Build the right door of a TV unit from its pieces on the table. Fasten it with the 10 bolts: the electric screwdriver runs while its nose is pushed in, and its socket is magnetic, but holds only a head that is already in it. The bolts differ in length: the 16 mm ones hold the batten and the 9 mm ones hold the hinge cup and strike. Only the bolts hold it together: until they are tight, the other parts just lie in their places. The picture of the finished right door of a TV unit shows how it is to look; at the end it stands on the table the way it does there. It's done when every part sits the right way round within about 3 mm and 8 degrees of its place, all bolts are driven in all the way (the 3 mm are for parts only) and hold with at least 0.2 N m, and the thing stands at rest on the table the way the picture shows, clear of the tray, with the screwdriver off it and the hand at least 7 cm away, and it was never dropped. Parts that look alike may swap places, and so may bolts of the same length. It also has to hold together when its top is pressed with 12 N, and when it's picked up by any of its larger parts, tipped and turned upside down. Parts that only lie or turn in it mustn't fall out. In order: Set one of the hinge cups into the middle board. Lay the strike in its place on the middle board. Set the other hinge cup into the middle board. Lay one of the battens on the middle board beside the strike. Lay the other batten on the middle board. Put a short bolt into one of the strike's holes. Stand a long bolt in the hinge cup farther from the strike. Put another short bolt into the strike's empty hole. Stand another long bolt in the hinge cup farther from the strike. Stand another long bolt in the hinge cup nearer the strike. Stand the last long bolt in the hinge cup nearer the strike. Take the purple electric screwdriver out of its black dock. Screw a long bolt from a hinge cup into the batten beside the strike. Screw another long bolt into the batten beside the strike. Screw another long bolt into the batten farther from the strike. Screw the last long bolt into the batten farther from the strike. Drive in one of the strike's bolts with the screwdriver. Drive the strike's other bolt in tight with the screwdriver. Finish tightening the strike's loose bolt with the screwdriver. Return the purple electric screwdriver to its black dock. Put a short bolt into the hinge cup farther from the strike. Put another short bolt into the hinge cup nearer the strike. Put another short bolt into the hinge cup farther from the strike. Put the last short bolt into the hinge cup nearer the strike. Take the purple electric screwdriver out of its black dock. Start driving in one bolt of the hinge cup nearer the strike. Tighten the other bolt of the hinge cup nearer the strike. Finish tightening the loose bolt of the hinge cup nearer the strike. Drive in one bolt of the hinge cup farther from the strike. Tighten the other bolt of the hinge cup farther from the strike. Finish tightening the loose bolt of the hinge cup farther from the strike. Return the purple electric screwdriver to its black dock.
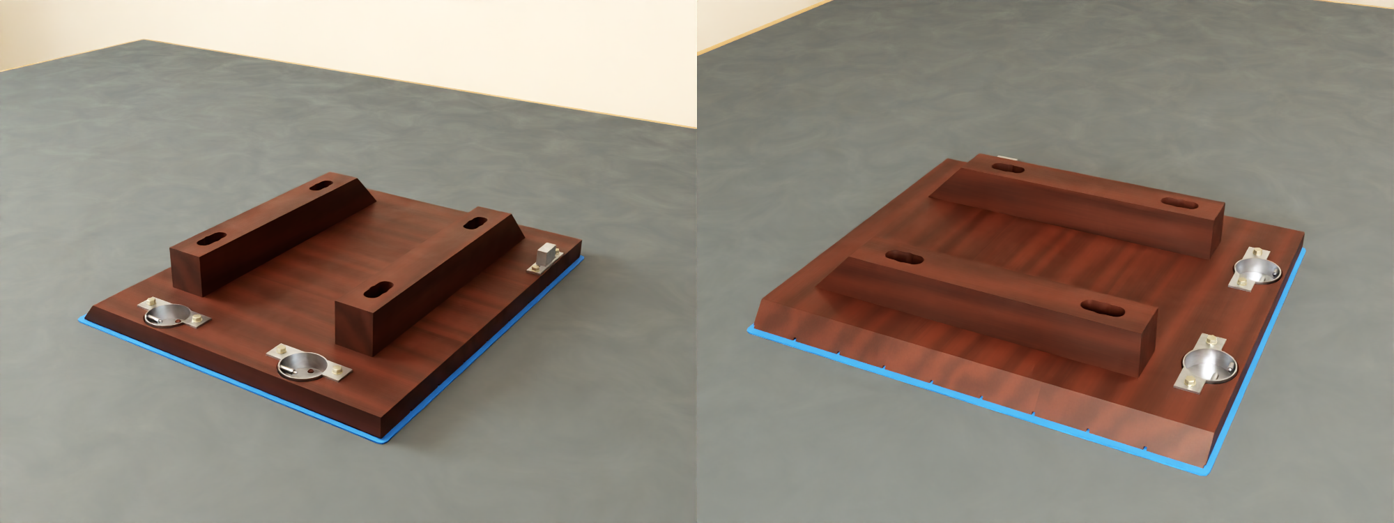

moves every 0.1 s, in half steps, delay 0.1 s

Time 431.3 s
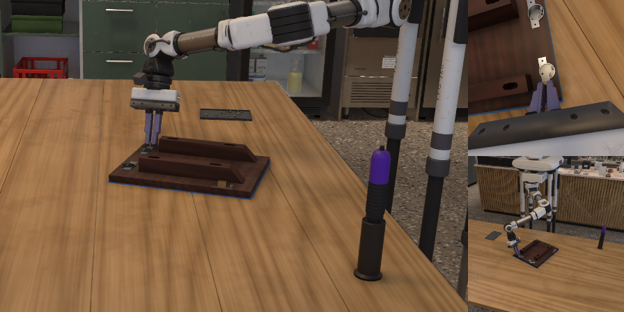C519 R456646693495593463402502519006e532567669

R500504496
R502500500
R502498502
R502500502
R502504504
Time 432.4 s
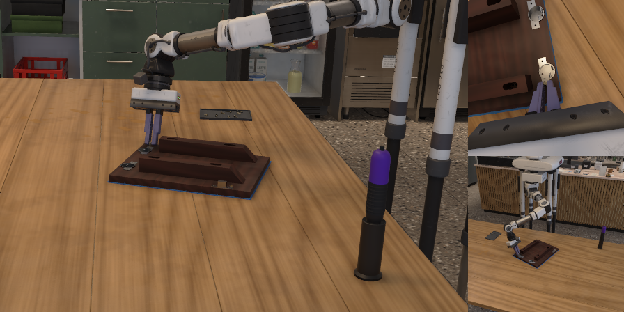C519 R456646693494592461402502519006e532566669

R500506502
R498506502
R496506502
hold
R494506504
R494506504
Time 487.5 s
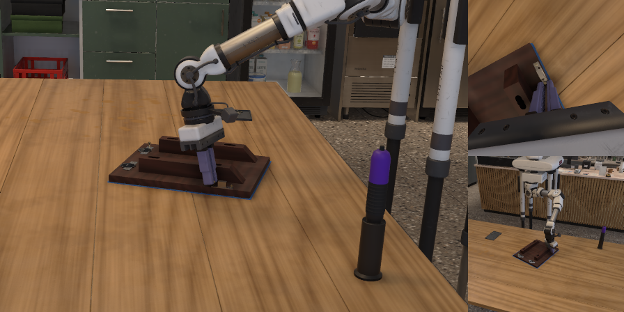C519 R494646632521597489457500410006e560547651

R500502502
R500502502
hold
R500502500
hold
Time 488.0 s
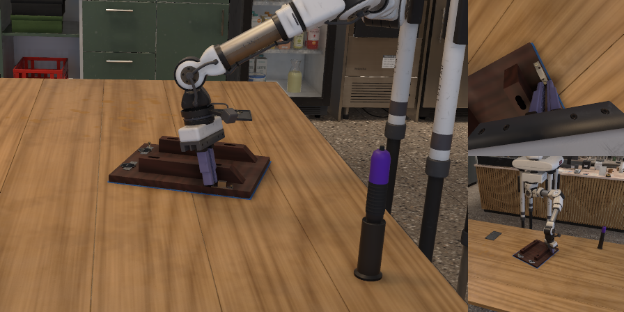C519 R494647633521597489457500410006e560547651

R498502502
R498502502
hold
hold
hold
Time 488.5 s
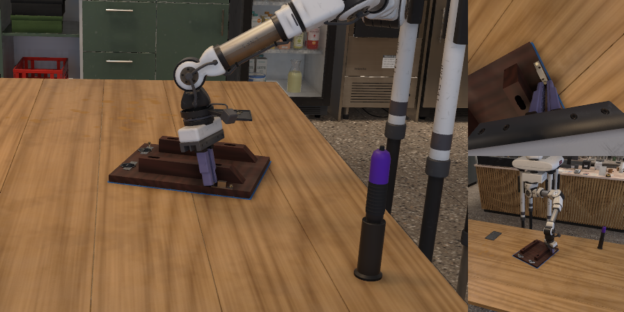C519 R494647633522597489457499410006e560547651

hold
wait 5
R500502500500500500515
R500502500500500500512
hold
hold
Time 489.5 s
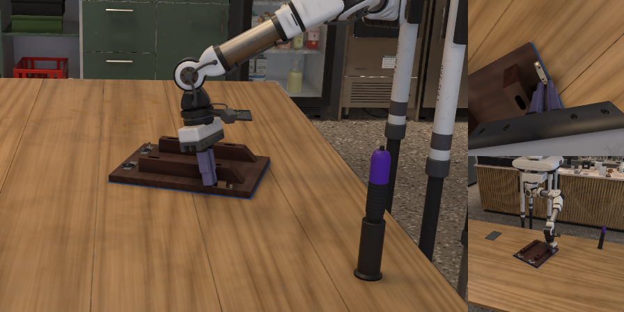C519 R494647633522597489457499410006e560547651

R500502500
hold
hold
hold
hold
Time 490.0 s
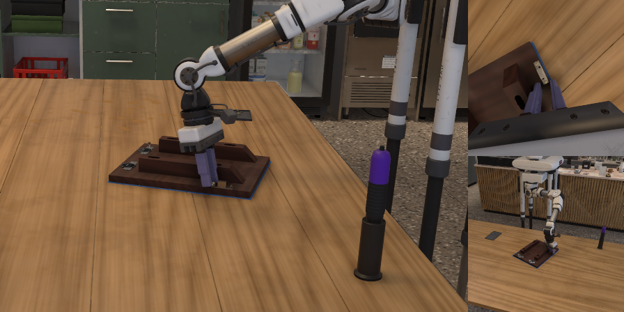C519 R494647633522597489457499410018e560547651

hold
hold
hold
hold
hold
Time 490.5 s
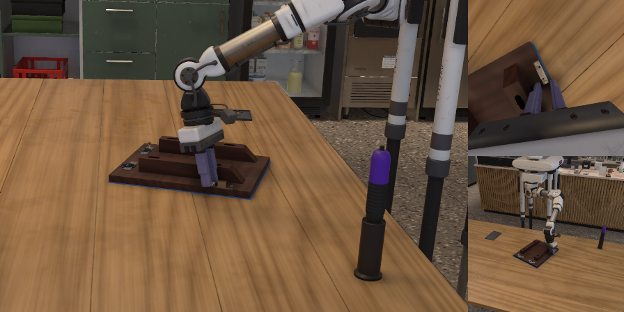C519 R494647633522597489457499410018e560547651

hold
hold
hold
hold
hold
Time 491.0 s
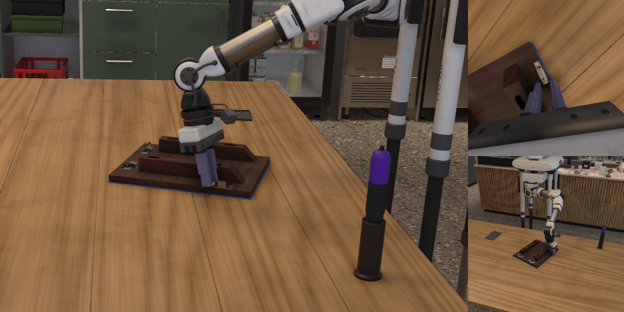C519 R494647633522597489457499410018e560547651

hold
hold
hold
hold
hold
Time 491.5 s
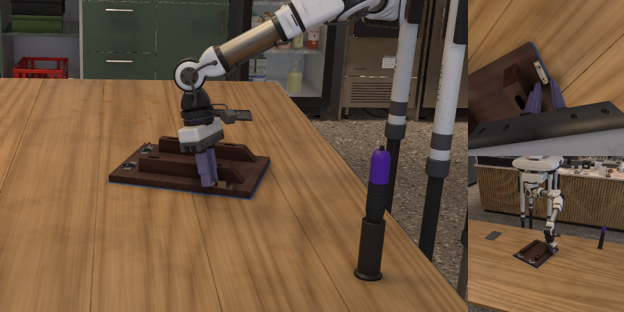C519 R494647633522597489457499410018e560547651

hold
hold
hold
hold
hold
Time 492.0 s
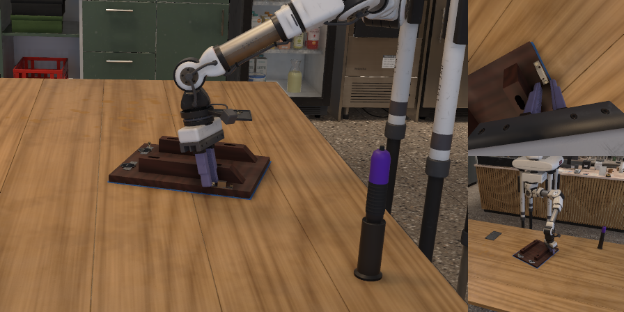C519 R494647633522597489457499410018e560547651

hold
hold
hold
hold
hold
hold
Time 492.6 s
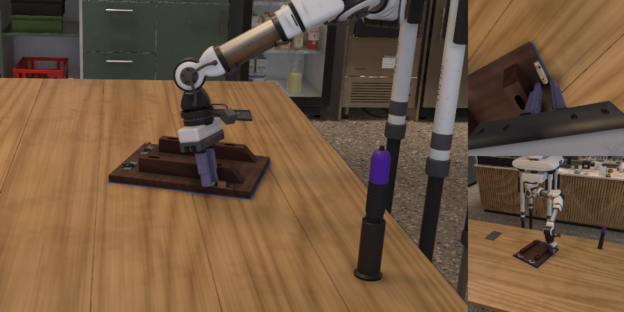C519 R494647633522597489457499410018e560547651

hold
hold
hold
hold
hold
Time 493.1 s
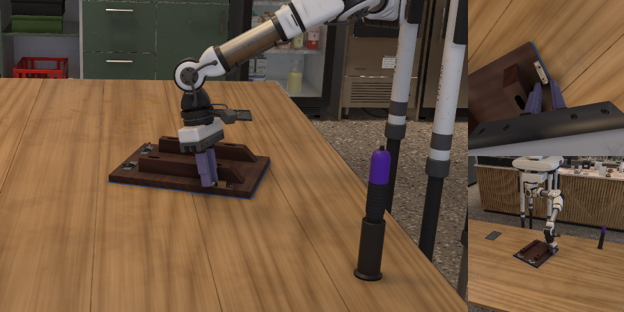C519 R494647633522597489457499410018e560547651

hold
hold
hold
hold
hold
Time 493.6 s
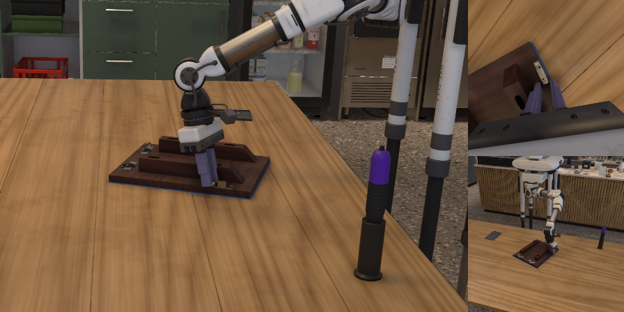C519 R494647633522597489457499410018e560547651

hold
hold
hold
hold
hold
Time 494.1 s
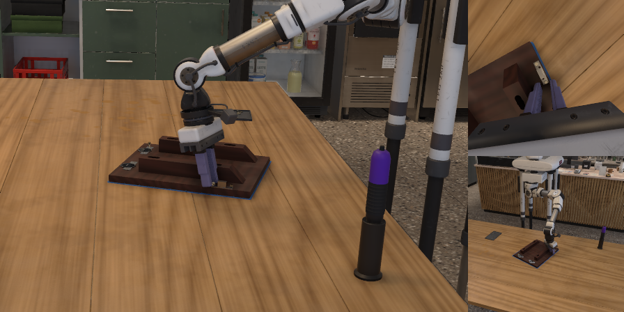C519 R494647633522597489457499410018e560547651

hold
hold
hold
hold
hold
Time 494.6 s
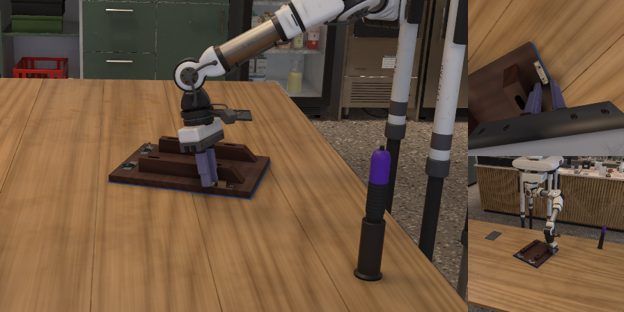C519 R494647633522597489457499410018e560547651

hold
hold
hold
hold
hold
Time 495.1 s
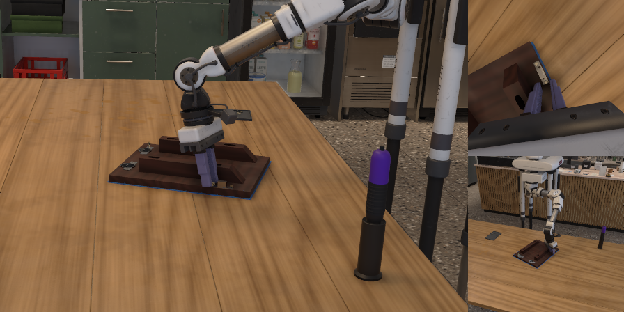C519 R494647633522597489457499410018e560547651

hold
hold
hold
hold
hold
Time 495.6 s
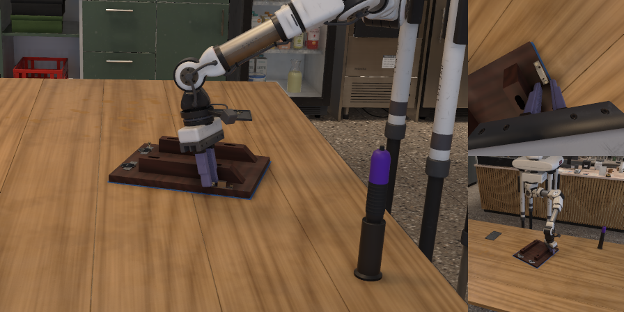C519 R494647633522597489457499410018e560547651

hold
hold
hold
hold
hold
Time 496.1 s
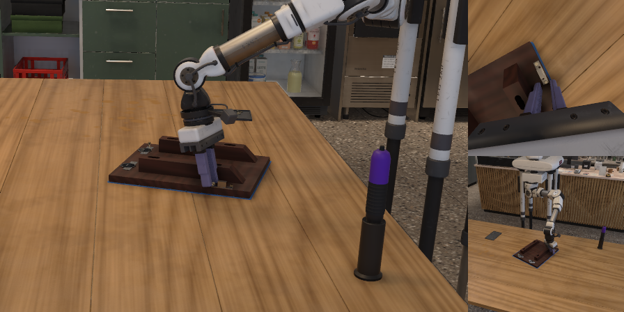C519 R494647633522597489457499410018e560547651

hold
hold
hold
hold
hold
